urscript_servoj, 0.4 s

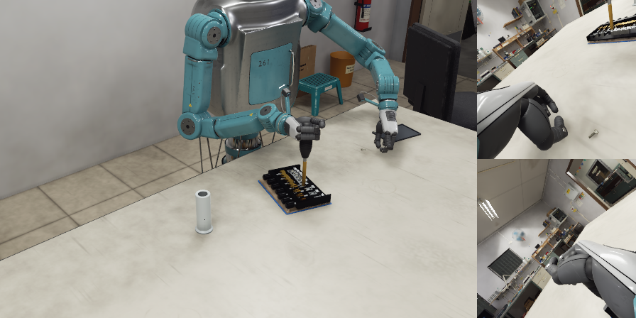R joints 7 13 -18 119 -52 -35 149, 560 -192 210, 86 50 8, 50 -87 3, 0, tips 36 63 103, 20 34 72, 5 33 71. L joints 51 42 -60 98 54 -48 19, 528 139 19, -6 -17 -98, -86 52 -3, 3, tips 18 -34 107, 18 -60 108, 6 -43 74. Torso joints 260. Base. Camera 1350 -1232 823, -65 58 -48, 67 75 0
servoj([0.1156, 0.2276, -0.3151, 2.0748, -0.9144, -0.6032, 2.5979]) # right
rq_move(255) # right
set_thumb([0.036, 0.063, 0.103]) # right
set_index([0.020, 0.034, 0.072]) # right
set_middle([0.005, 0.033, 0.071]) # right
servoj([0.8914, 0.7347, -1.0440, 1.7024, 0.9347, -0.8443, 0.3378]) # left
rq_move(248) # left
set_thumb([0.018, -0.034, 0.107]) # left
set_index([0.018, -0.060, 0.108]) # left
set_middle([0.006, -0.043, 0.074]) # left
set_torso([0.260])
set_base([0.000, 0.000, 0.0000])

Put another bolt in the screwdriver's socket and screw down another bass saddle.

servoj([0.1156, 0.2286, -0.3148, 2.0745, -0.9139, -0.6027, 2.5975]) # right
set_thumb([0.034, 0.065, 0.101]) # right
set_index([0.022, 0.044, 0.056]) # right
set_middle([0.005, 0.044, 0.057]) # right
servoj([0.8044, 0.7932, -1.0393, 1.8505, 0.8340, -0.8472, 0.4358]) # left
rq_move(249) # left
set_middle([0.006, -0.043, 0.073]) # left
